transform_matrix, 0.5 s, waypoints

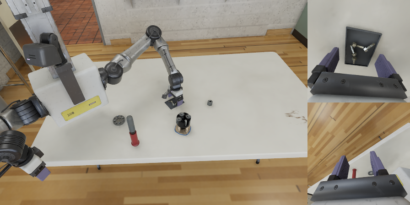R 383 -251 296, 0 0 -100, -90 -44 0, 56. L 215 551 34, 0 0 -100, -100 7 0, 94. Base. Camera 896 -44 940, -59 37 -72, 58 81 -6
right matrix: 0.438 -0.899 0.004 0.383 -0.899 -0.438 -0.003 -0.251 0.005 -0.002 -1.000 0.296; gripper: 0.056
left matrix: -0.068 -0.998 0.000 0.215 -0.998 0.068 0.001 0.551 -0.001 0.001 -1.000 0.034; gripper: 0.094
base: 0.000 0.000 0.000

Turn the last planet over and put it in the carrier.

right matrix: 0.438 -0.899 0.004 0.383 -0.899 -0.438 -0.003 -0.251 0.004 -0.002 -1.000 0.296
left matrix: -0.071 -0.997 -0.002 0.280 -0.997 0.071 0.000 0.620 0.000 0.002 -1.000 0.082; gripper: 0.068
